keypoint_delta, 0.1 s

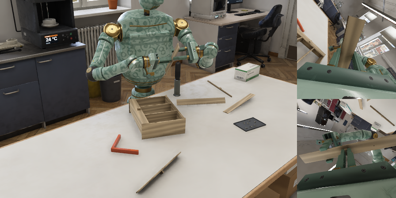R 115 526 1704, 97 -1 24, -16 71 68, 7. L 142 482 1663, -98 5 -19, -17 -71 69, 36. Base. Camera 834, 0 41 91, 100 0 0

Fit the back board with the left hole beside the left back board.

R500500500499505505501495495 L499501500497484515504515485
